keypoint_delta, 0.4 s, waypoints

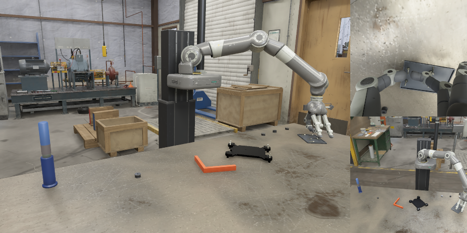R 774 396 1381, 0 100 -1, 2 -1 -100, 8, tips 0 -17 157, 30 123 159, 0 14 160, -30 124 157. Base. Camera 426, 0 22 98, 100 0 0

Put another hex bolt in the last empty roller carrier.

R502519500500500504500500495t500500500i500503497m500500500r500500501
